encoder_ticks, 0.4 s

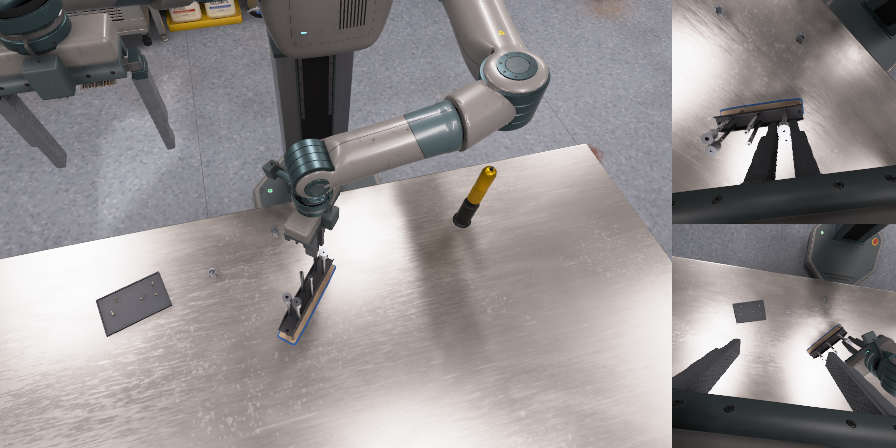R joints 119 61 -86 103 -68 115 -132, 505 -400 499, 0 0 -100, 0 100 0, 128. L joints 89 -2 -98 85 -91 83 -42, 547 -143 171, 0 1 -100, -76 64 0, 18. Torso joints 732. Camera 922 -217 922, -48 15 -87, 25 97 3
3407,2741,1071,3219,1276,3357,542,128,3062,2022,938,3019,1018,2988,1566,18,732

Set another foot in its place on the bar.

3407,2741,1071,3219,1276,3357,542,128,3054,2022,933,3015,1011,2982,1563,0,732
